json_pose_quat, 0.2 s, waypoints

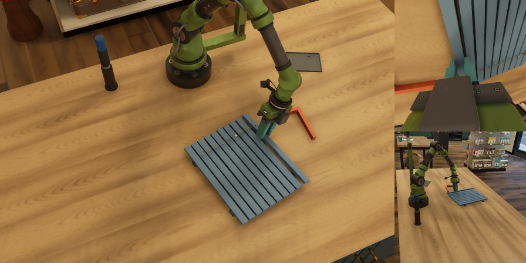R 374 115 36, 7 -30 -95, 18 -93 30, 21. Camera 1026 -385 1171, -53 22 -82, 38 92 -1
{"arm": {"position": [0.374, 0.115, 0.036], "rotation": [0.153, 0.983, 0.097, 0.019], "gripper": 0.021}}

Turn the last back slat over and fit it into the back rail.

{"arm": {"position": [0.374, 0.114, 0.034], "gripper": 0.018}}
